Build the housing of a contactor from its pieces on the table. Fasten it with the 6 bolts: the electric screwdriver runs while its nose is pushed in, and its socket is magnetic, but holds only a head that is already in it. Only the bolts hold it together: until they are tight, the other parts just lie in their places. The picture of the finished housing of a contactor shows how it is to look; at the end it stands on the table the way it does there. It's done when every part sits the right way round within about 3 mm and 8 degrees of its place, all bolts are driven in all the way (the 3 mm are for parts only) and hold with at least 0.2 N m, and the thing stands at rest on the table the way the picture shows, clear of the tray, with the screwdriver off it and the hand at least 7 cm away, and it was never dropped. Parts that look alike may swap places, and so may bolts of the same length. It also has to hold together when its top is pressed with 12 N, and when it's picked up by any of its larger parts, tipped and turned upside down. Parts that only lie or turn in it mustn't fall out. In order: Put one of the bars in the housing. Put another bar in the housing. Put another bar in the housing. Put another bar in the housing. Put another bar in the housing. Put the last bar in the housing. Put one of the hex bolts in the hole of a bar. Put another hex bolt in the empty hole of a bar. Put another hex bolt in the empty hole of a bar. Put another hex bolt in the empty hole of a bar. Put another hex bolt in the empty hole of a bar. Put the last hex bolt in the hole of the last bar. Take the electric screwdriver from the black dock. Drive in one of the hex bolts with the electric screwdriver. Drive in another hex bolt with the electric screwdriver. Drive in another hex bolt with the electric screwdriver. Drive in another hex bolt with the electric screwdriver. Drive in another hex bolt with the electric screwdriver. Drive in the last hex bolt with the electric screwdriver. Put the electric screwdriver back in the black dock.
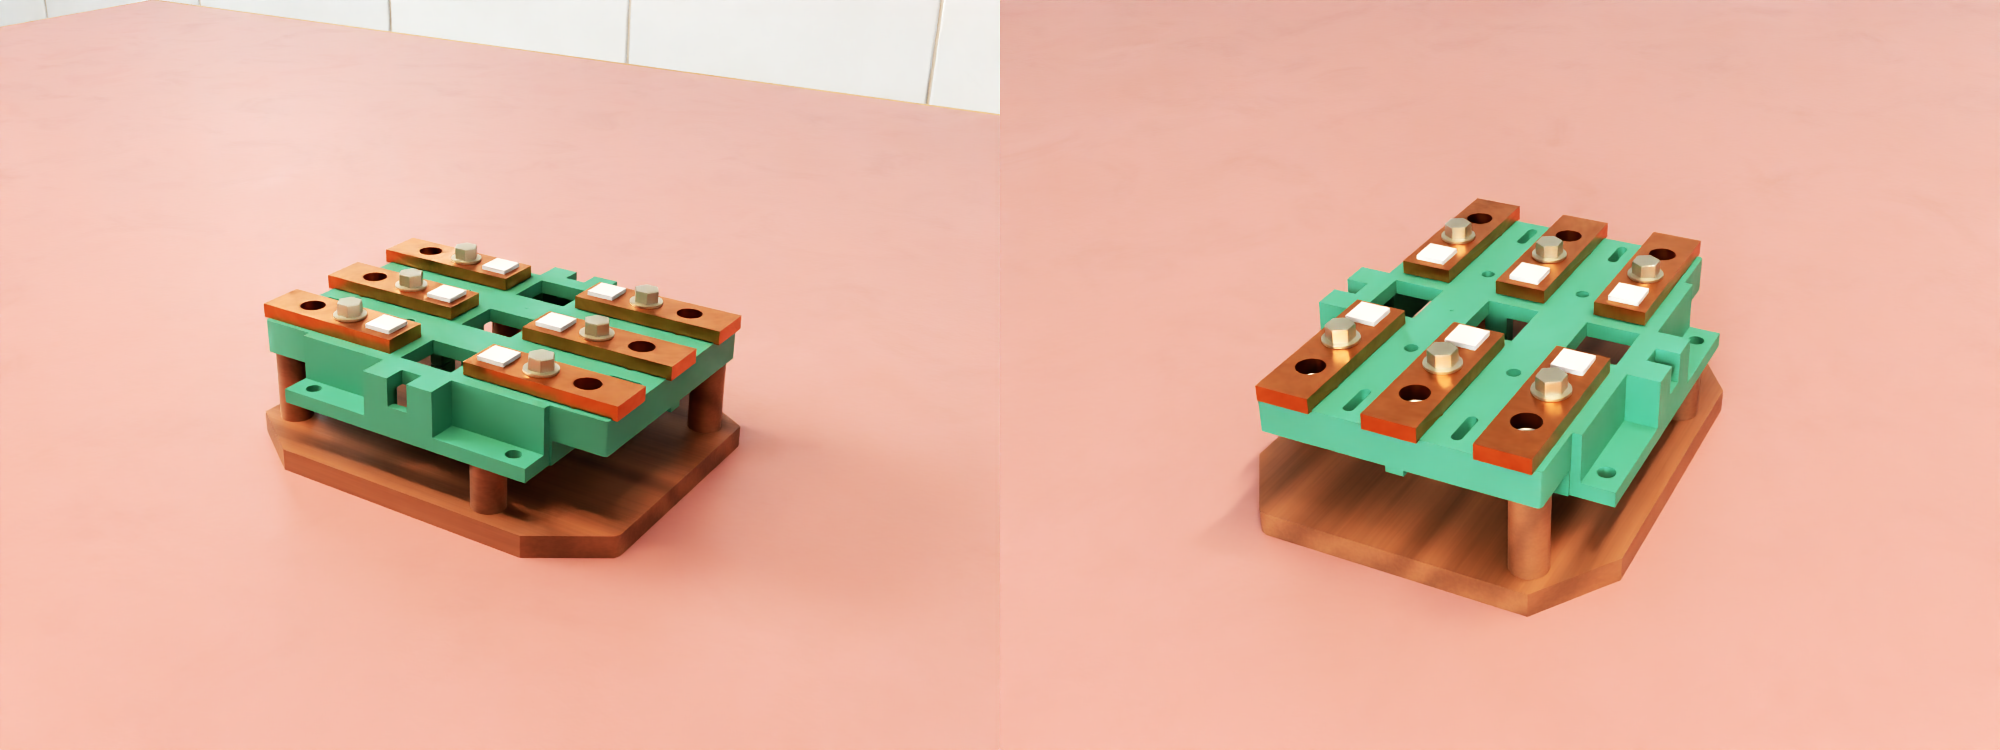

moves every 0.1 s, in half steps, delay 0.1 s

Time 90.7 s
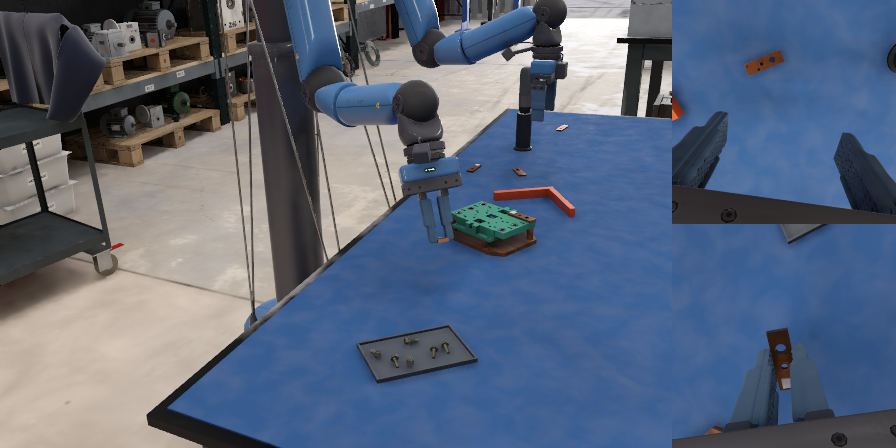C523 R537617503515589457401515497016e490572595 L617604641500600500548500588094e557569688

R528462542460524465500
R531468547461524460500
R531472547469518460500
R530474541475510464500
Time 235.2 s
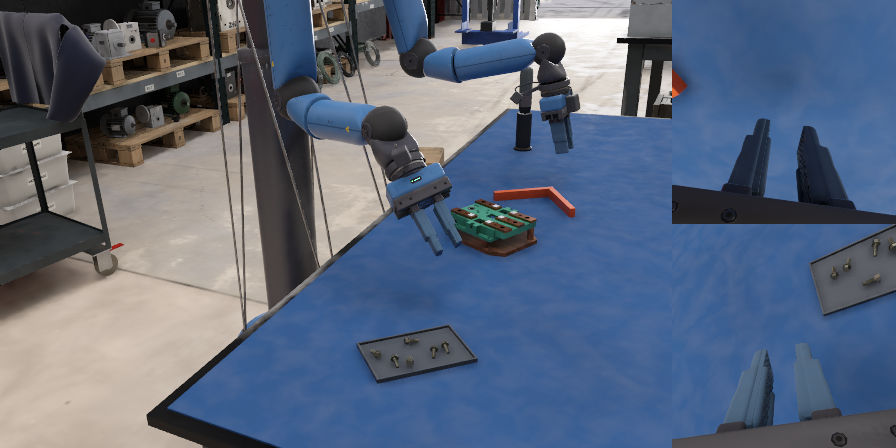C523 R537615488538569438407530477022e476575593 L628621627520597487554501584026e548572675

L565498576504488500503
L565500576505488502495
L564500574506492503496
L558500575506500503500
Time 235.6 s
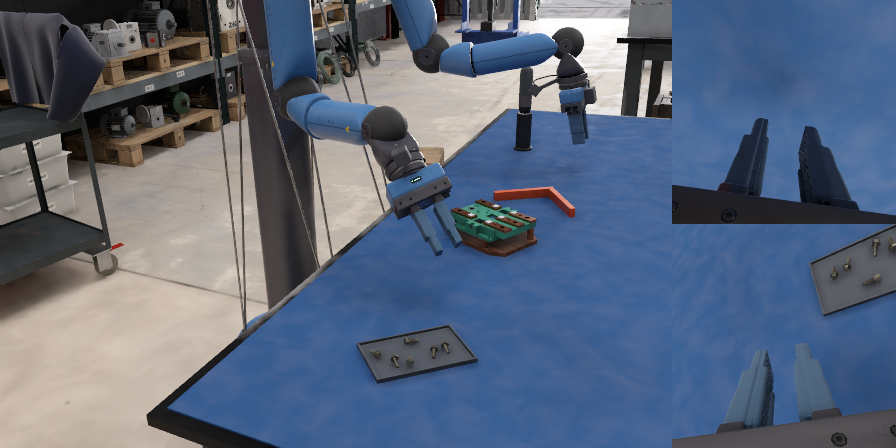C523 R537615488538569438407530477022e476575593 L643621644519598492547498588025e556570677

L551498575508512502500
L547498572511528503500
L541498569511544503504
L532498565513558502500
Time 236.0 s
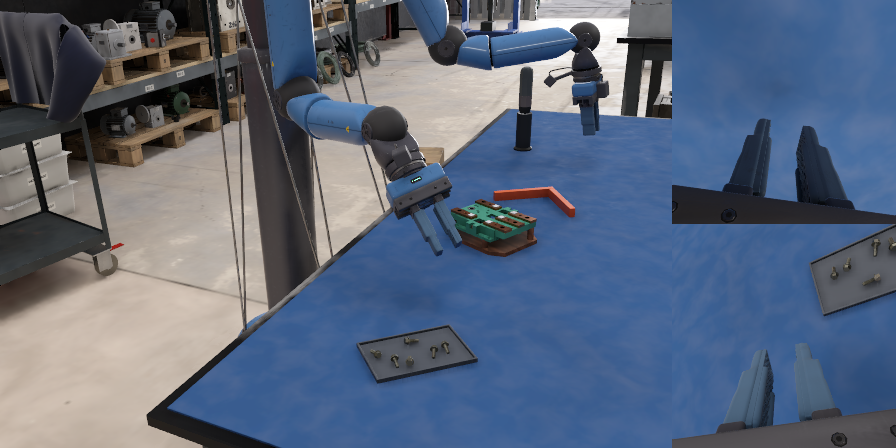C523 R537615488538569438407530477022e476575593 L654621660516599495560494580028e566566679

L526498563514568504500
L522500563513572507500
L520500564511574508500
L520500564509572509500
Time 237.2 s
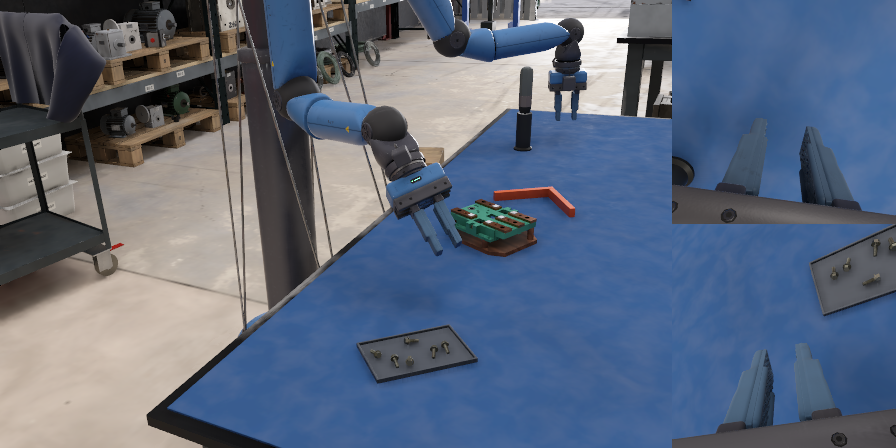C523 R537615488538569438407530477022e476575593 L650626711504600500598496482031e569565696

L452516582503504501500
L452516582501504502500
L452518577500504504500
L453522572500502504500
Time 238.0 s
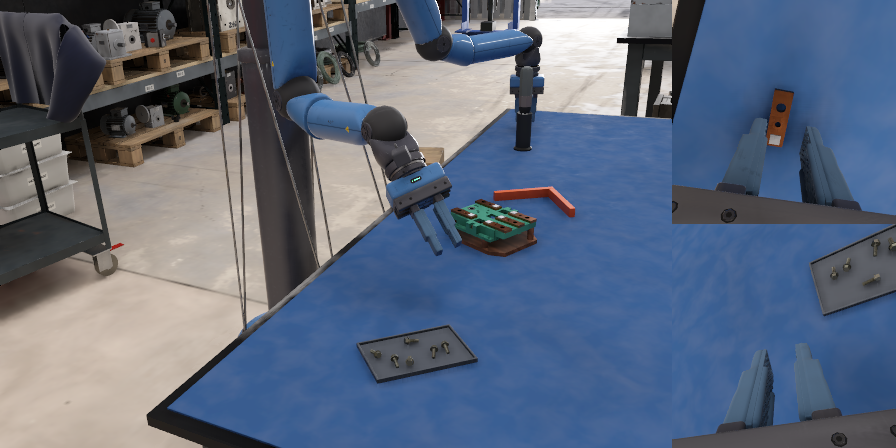C523 R537615488538569438407530477022e476575593 L633634740500600500597500478031e561567705

L497506506
hold
L500500500
hold
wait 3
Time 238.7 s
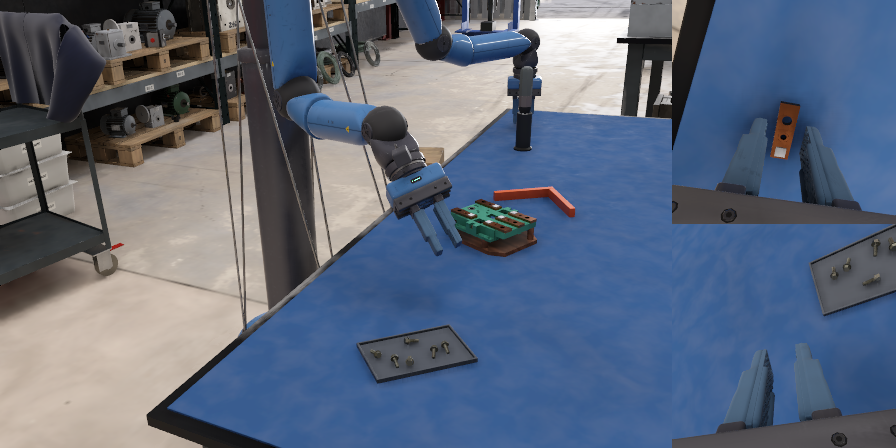C523 R537615488538569438407530477022e476575593 L632635741500600500597500478031e561567705

hold
L500500500
hold
L500502500
L500508500
L500514500
L500512500
L500510500500500500469
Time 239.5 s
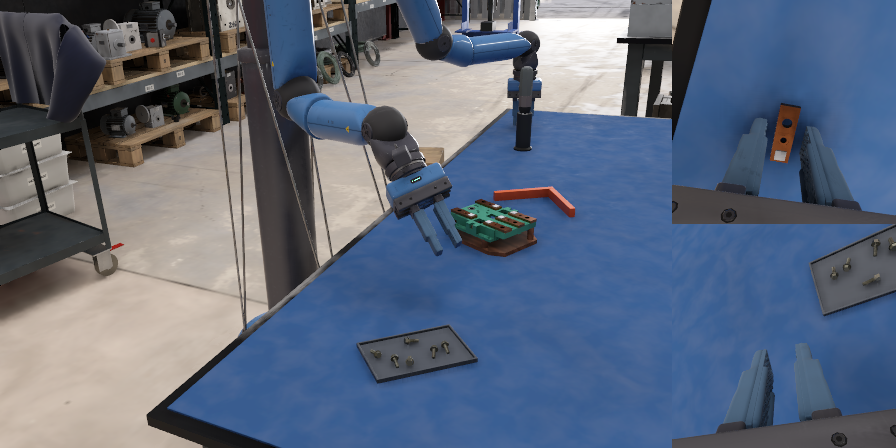C523 R537615488538569438407530477022e476575593 L632637741500600500597500478031e561567705

L500506500
hold
hold
hold
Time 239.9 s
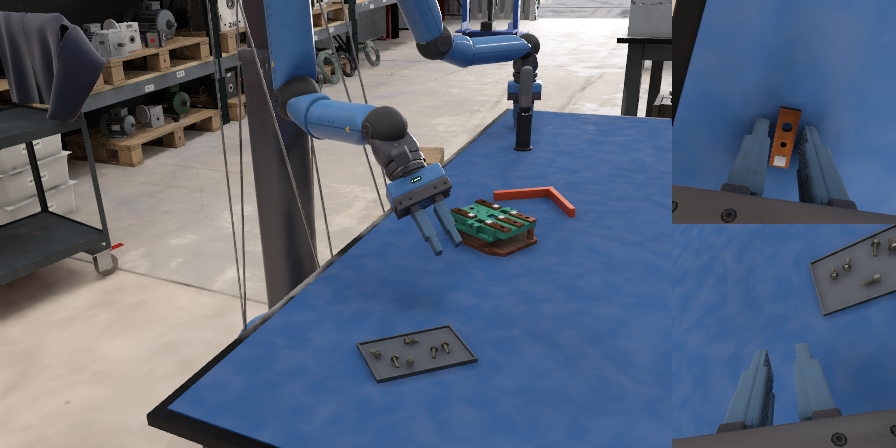C523 R537615488538569438407530477022e476575593 L632638741500600500597500478020e562567705

hold
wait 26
L500498500
L503492496
L509486483
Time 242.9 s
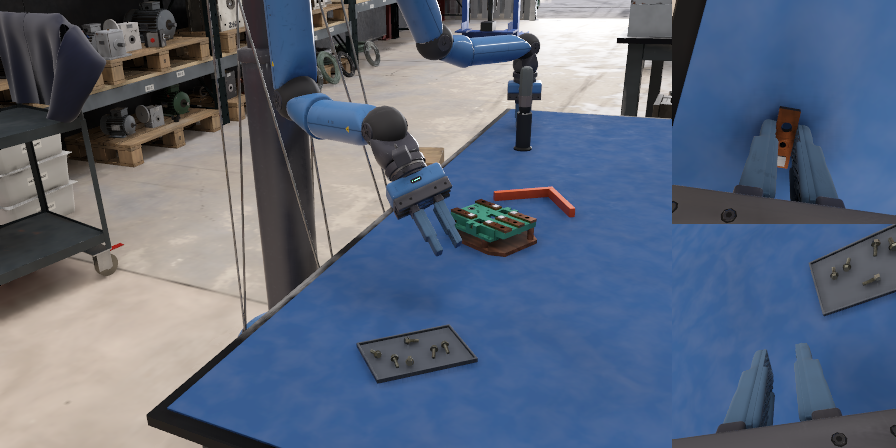C523 R537615488538569438407530477022e476575593 L632638741500600500597500478016e562567705

L515482469499500498500
L526480453500498496500
L539478439500498496500
L547478428500498496500
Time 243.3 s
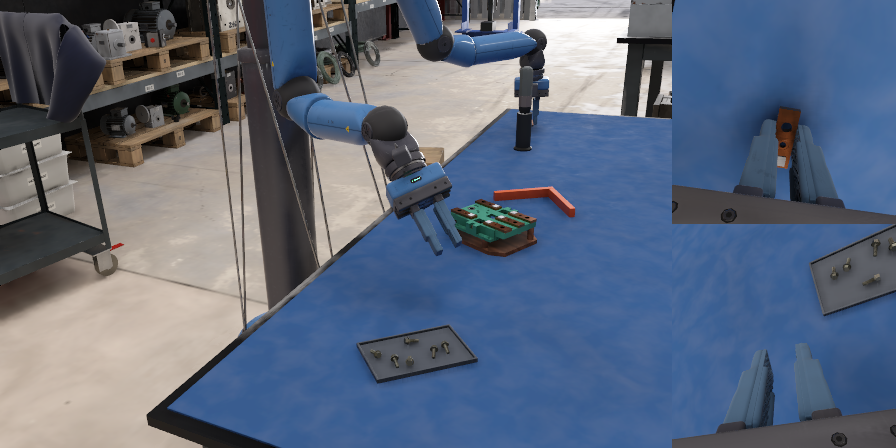C523 R537615488538569438407530477022e476575593 L638633731502600500598498479016e563567701

L554478420502496495500
L556478416500496496500
L554476417498496497500
L552474416499494498500
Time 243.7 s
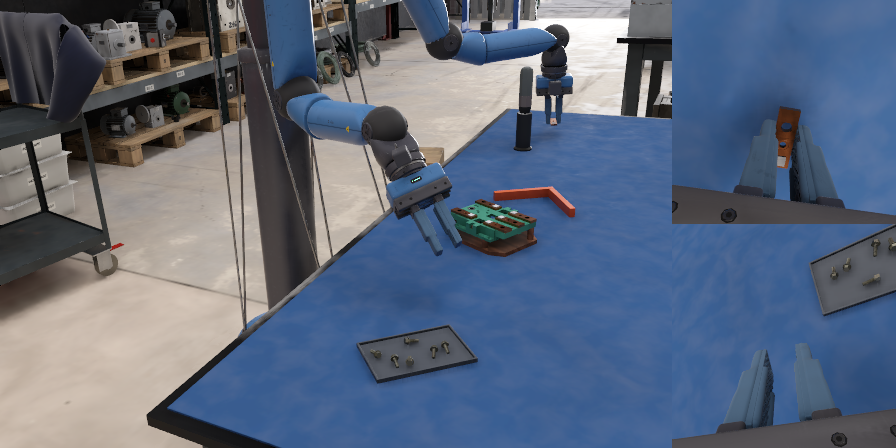C523 R537615488537569438407530477022e476575593 L649629715505600501598495481016e567566697

L549474415498494501500
L545476417498492501500
L542478419497486499500
L529484422496476500500
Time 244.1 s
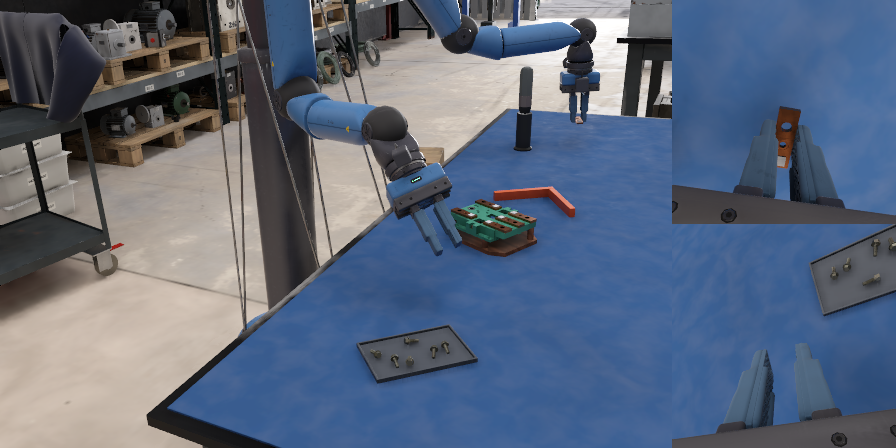C523 R537615488537569438407530477022e476575593 L661623694505600500599495489016e578560690

L515488425495464498500
L501492428494450494500
L487494432493438495500
L478496432491432496500
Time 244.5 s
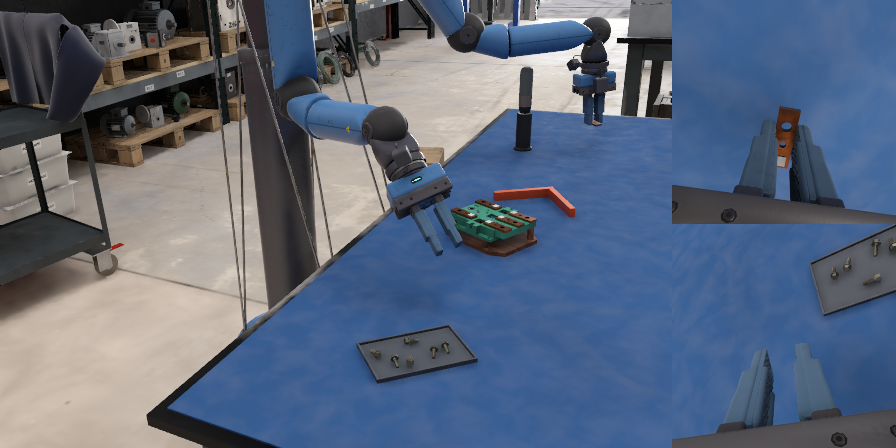C523 R537615488537569438407530477022e476575593 L662621678508600498596492526016e577560684

L473498431491428496500
L472500433489428497500
L471502436488430500500
L467502436488442500500
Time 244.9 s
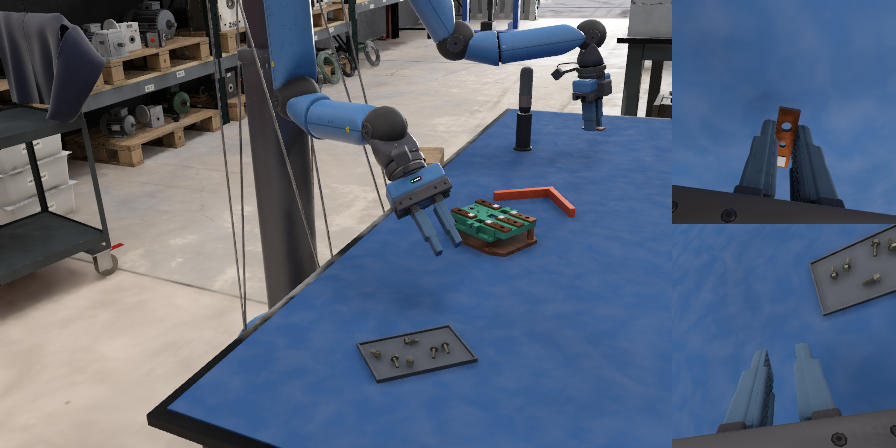C523 R537615488538569438407530477022e476575593 L656621664512599497573493568016e571563681

L461500435490456499500
L450500432493472499500
L444500428495486498500
L438500427494500497500
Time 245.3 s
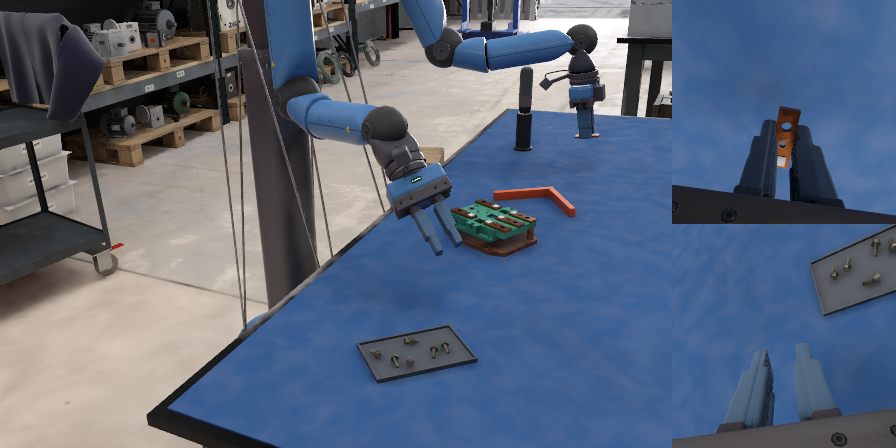C523 R537615488537569438407530477022e476575593 L647622649514599495550498587016e564567677

L433500430494508497500
L430500429496510497500
L429498427496510497500
L431498426497512499500
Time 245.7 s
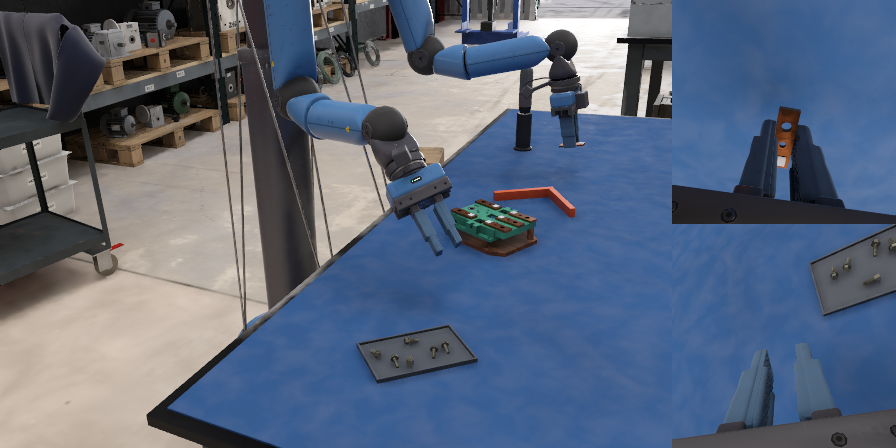C523 R537615488537569438407530477022e476575593 L632622633517598491554499584016e553570676

L433498425496512500500
L435500424497512502500
L435502424497514502500
L435500424497514502500
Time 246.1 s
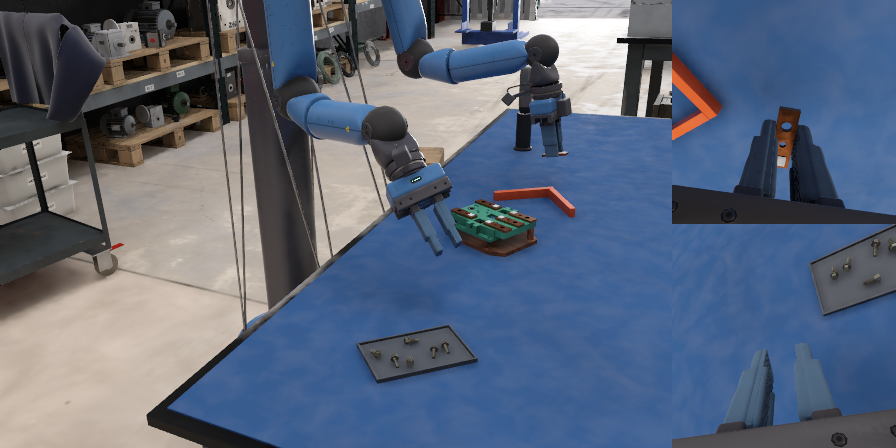C523 R537615488537569438407530477022e476575593 L615622614515598487563501578016e545572673

L435494424497512504500
L436496423499512503500
L438500422499512503500
L437502425500512504500
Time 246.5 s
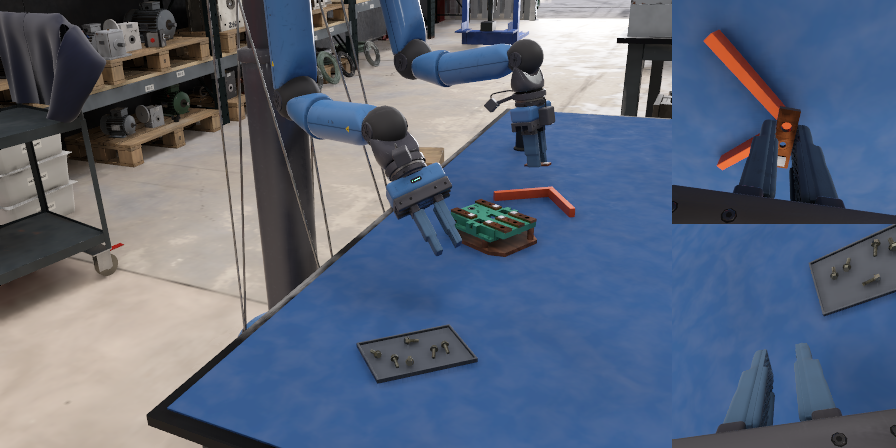C523 R537615488537569438407530477022e476575593 L602621599513598485569502573016e544571670

L434502427500512504500
L431502431502512503500
L432498432503510505500
L433498430506510506500
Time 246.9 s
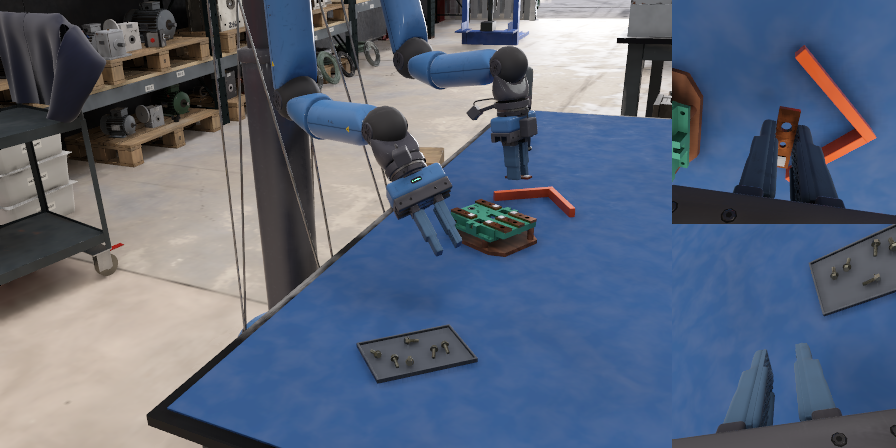C523 R537615488537569438407530477022e476575593 L587622583509599485575503566016e543570662

L434502427508510507500
L433502430511508508500
L433502434511508508500
L441504444510506506500
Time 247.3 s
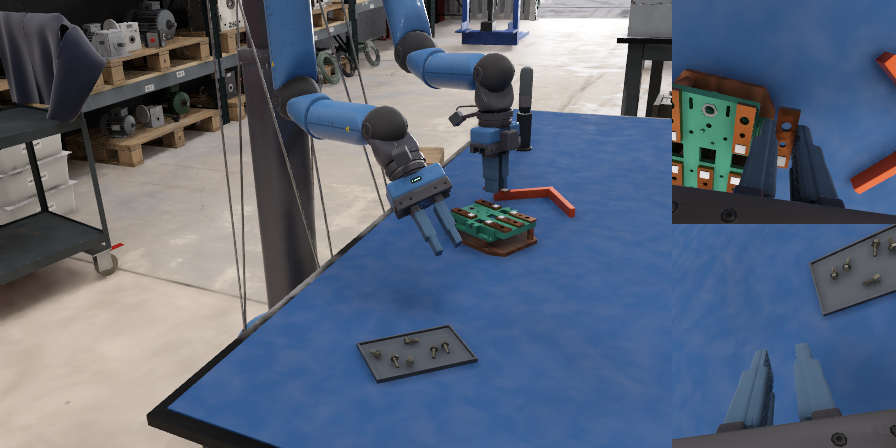C523 R537615488537569438407530477022e476575593 L572622567503600492579502561016e543564648

L450508452509506504500
L464508465
L478508478502502503500
L490508490
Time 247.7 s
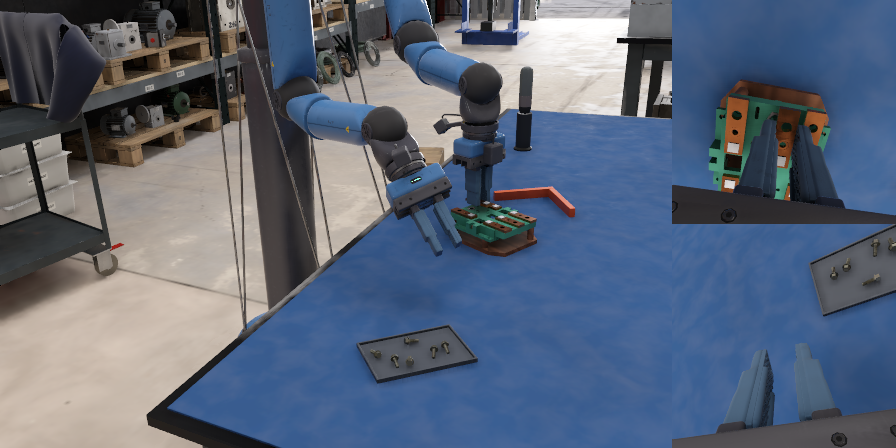C523 R537615488538569438407530477022e476575593 L562625557500600499581501558016e542556634

L496506497
L500504500
L500502500
hold
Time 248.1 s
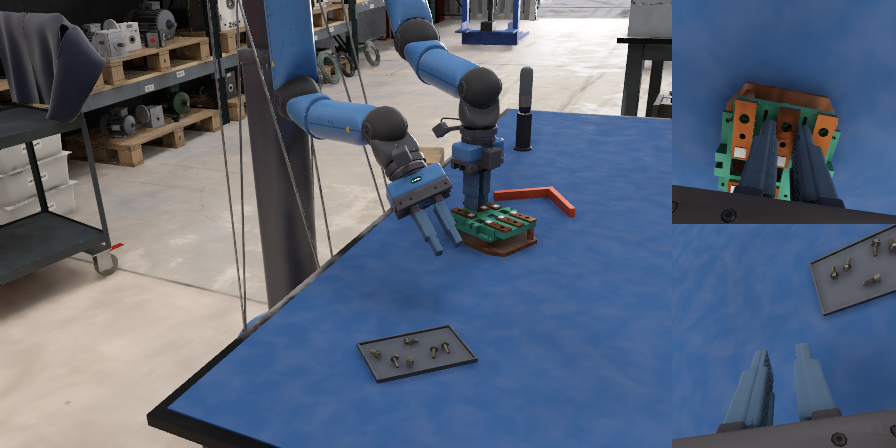C523 R537615488538569438407530477022e476575593 L562626557499600498581501558016e542555634

hold
L500500500
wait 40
L500500500502500499500
hold
L499500498
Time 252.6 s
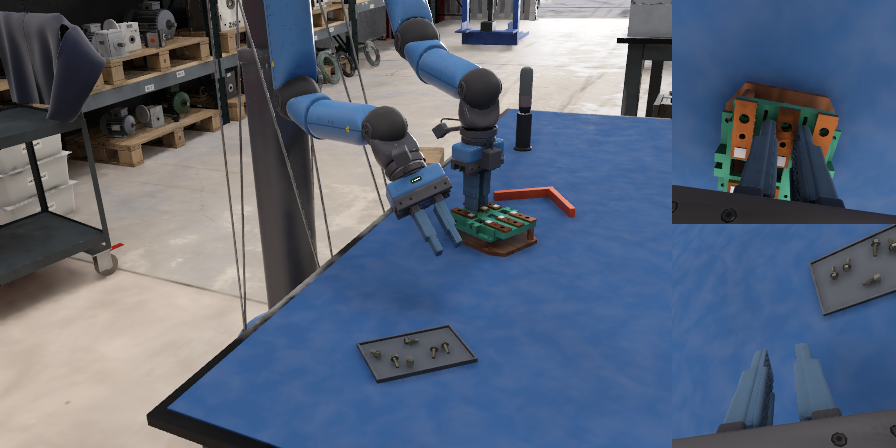C523 R537615488538569438407530477022e476575593 L562626556500600499581501558016e542555633

L497504499
L497506499
hold
hold
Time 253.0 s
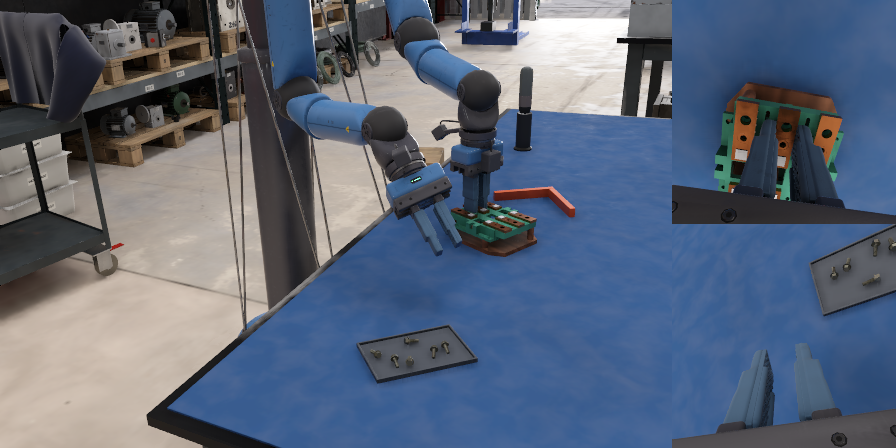C523 R537615488538569438407530477022e476575593 L562627556500600499581501558016e542555633

L501502502
hold
L500502504
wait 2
L499502503
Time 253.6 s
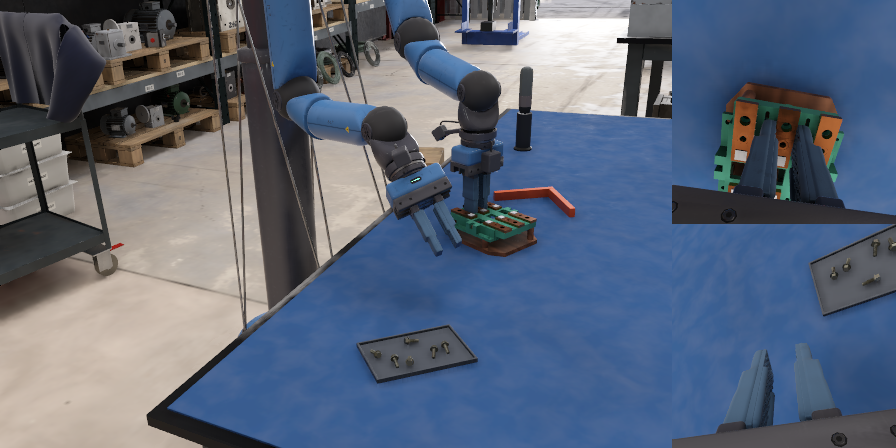C523 R537615488538569438407530477022e476575593 L562627556500600499581501558016e542555633

hold
L501502502
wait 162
L501502502500500500514
L501502502500500500506
hold
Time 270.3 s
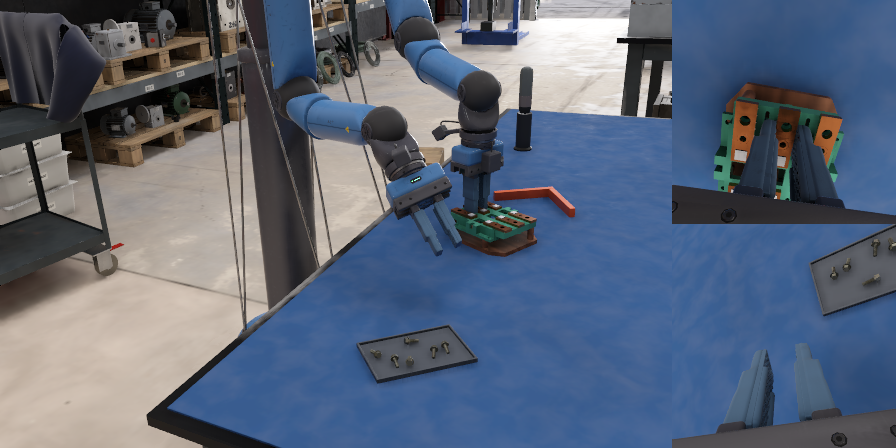C523 R537615488538569438407530477022e476575593 L562627556500600499582501558016e542555633

hold
hold
L499500503
L498498501
L498488501
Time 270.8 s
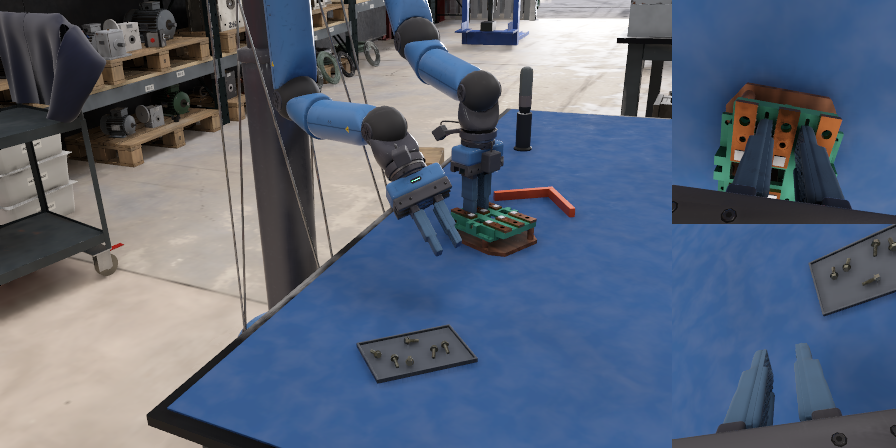C523 R537615488538569438407530477022e476575593 L562627557500600499581501558022e542555633

L500476500
L500468500
L502462499
L502462499
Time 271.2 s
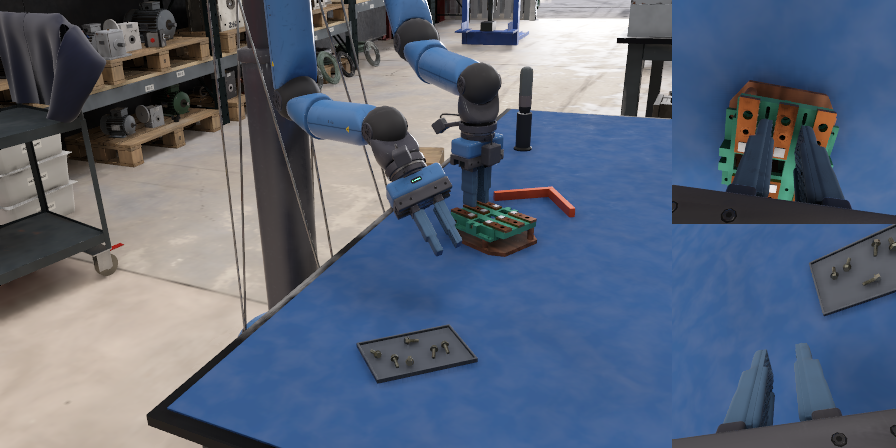C523 R537615488538569438407530477022e476575593 L562623557500600499581501558022e542555634

L502470499
L501482502
hold
L500498500
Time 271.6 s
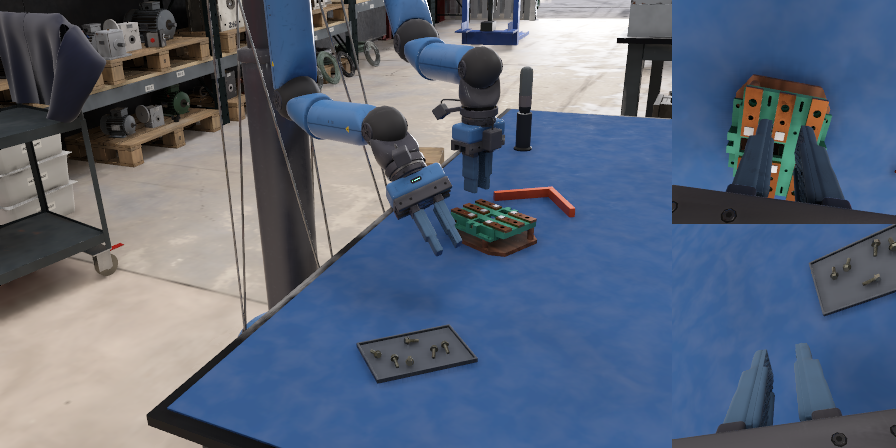C523 R537615488538569438407530477022e476575593 L562616557500600499581501558022e542556634

hold
hold
B500497500
B500488500
B500477499
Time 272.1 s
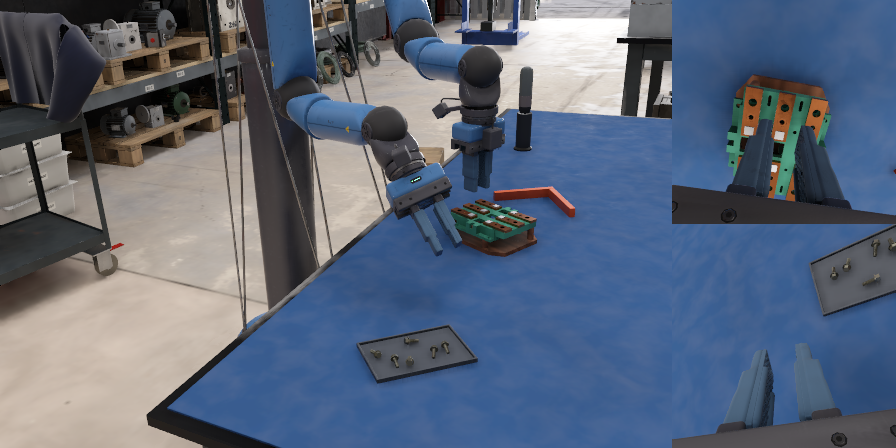C523 R537615487537569438407530477022e475575593 L562616556500600499581501558022e542556634

B501467499
B501459499
B500454499
B500454499
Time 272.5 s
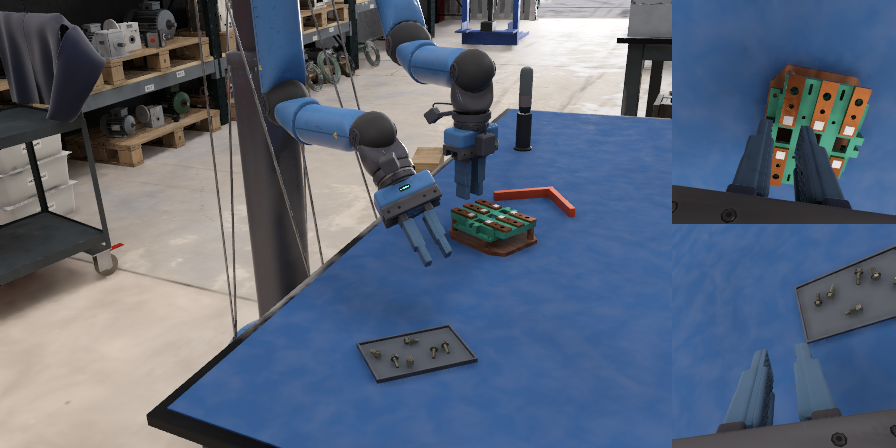C523 R530615476537569437407530478022e469575581 L555616544500600499582501558022e535556622

B501457499
B501463500
B500472500
B500482499
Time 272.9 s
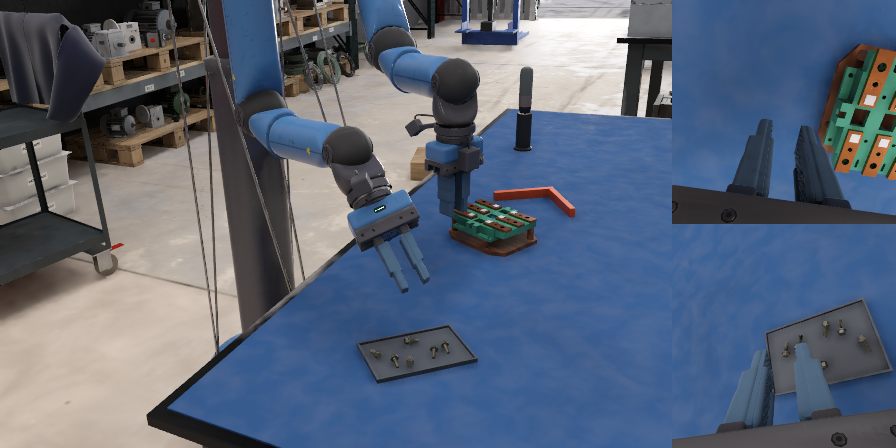C523 R520615458537569438407530478022e459575564 L545616527500600499582500558022e526556605

hold
hold
hold
hold
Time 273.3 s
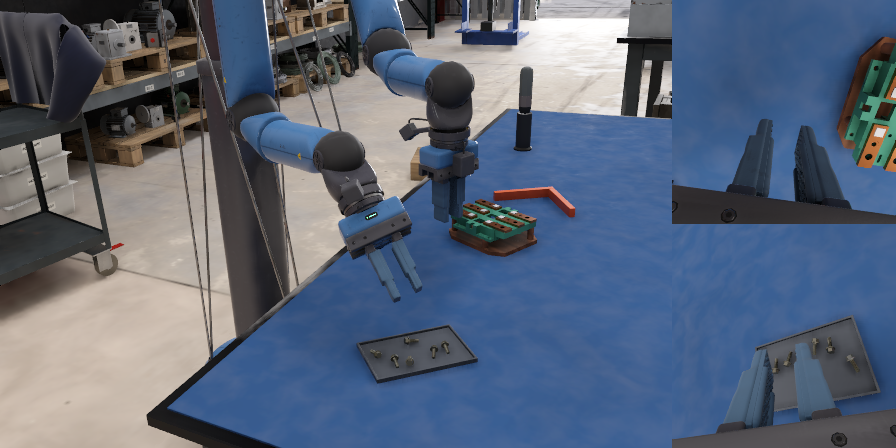C523 R517615454537569438407530478022e457575560 L543616523500600499582500557022e524556601

hold
hold
hold
hold
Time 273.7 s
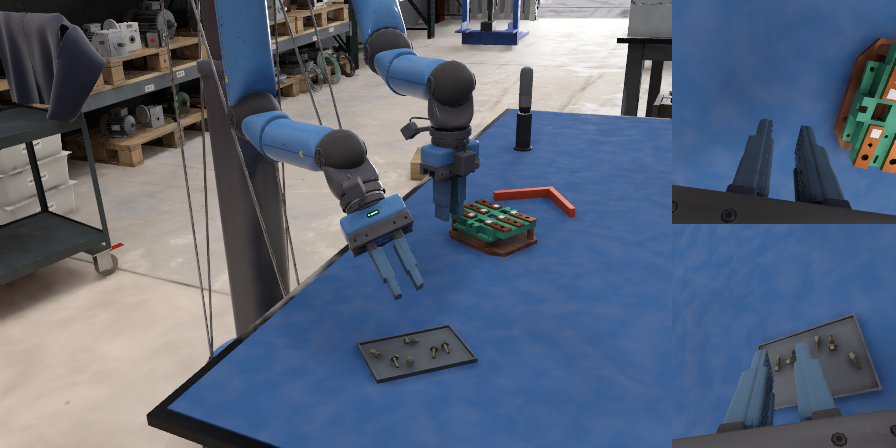C523 R518615454537569438407530478022e457575560 L543616523500600499582501557022e524556601

hold
hold
hold
hold
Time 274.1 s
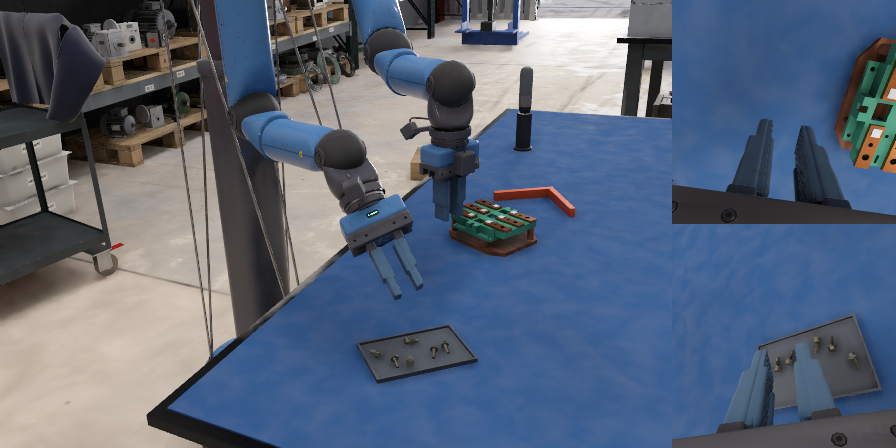C523 R518615454537569437407530478022e457575560 L543616523500600499582501558022e524556601

hold
hold
hold
hold
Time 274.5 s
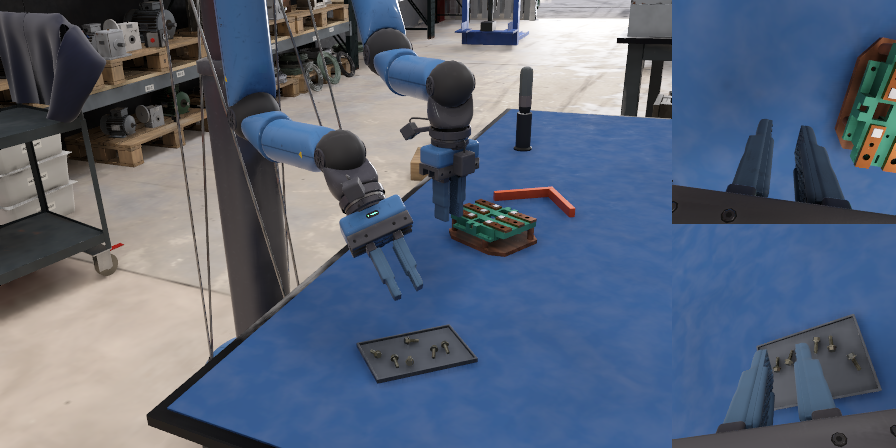C523 R518615454537569438407530478022e457575560 L543616523500600499582501558022e524556601

hold
hold
hold
hold
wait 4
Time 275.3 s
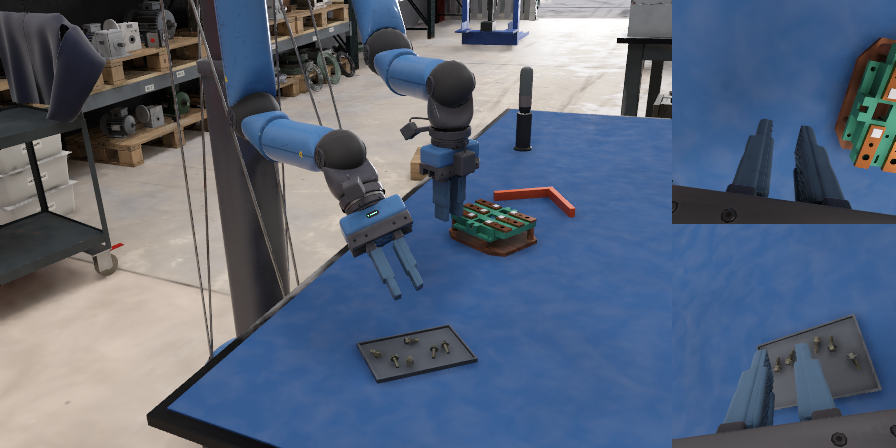C523 R518615454537569438407530478022e457575560 L543616523500600499582501558022e524556601

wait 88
R500500500502502499500 L502498503
R498502501505506497500 L504496511496502498500
R498506501512512493500 L508494526492502498500
R498510501521520488500 L511490544489504497500
R498514501531530485503 L517486562486506496500
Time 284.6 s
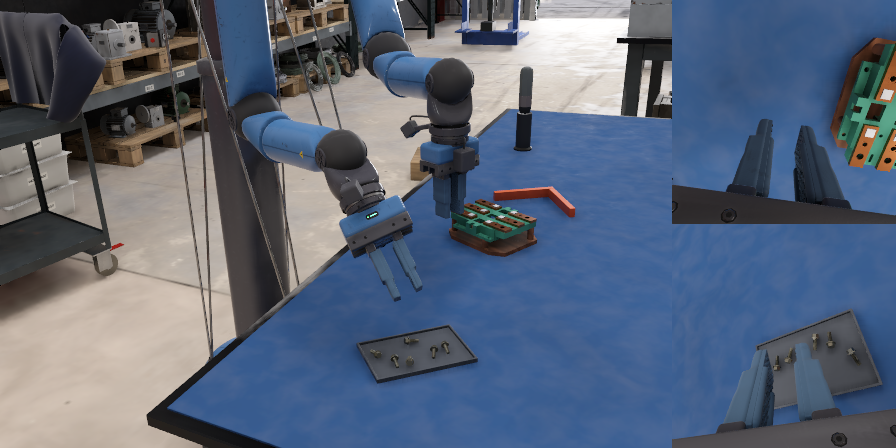C523 R517616454536572440407535487022e458575559 L545615527501600495583502556022e523561609

R498518501537538484500 L519488579487506494500
R497522502540544482500 L525492592490506494500
R498524501543548482500 L528496602495504496500
R498522501545548486494 L530498605
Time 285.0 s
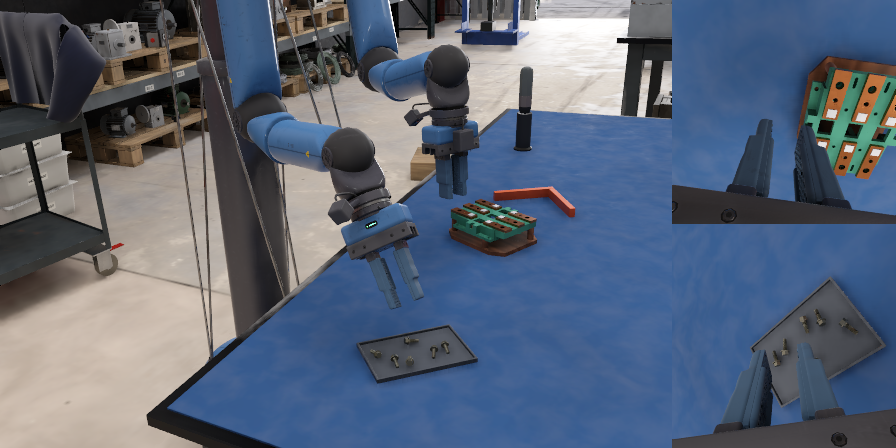C523 R517621455530582452415546526025e462574551 L549612545504599486585504552022e520571629

R497522502544550489500 L530498605503502498500
R498522504544552493500 L529498603
R495522503545554498504 L528500602506500499500
R495520503544554500490 L526504603506500499500
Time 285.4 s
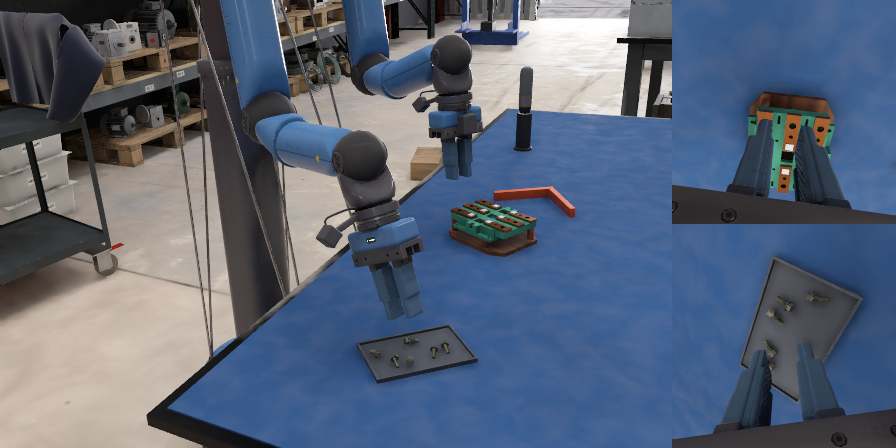C523 R517626456522592469434538565025e466572543 L555612565505599486586503551022e517574642

R496520505541550504500 L528506606507500501500
R498520504538544506500 L528508606507498501500
R498520504530534508500 L525512605509494504500
R497516502520522507503 L520514597510492506500
